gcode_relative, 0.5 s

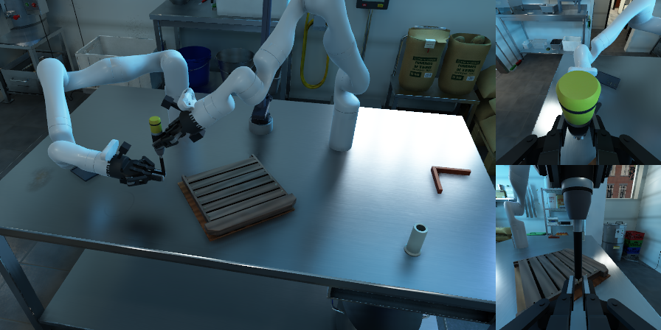R 520 -244 127, 0 99 -12, 100 0 0, 11. L 518 -208 264, 7 -81 -59, -100 -8 -1, 31. Camera 1415 218 914, -78 -15 -61, -19 98 0

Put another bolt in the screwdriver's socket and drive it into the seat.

T2 G91 G1 X0.8 Y-0.5 Z4.1 A0.0 B0.0 C0.0 S0.4
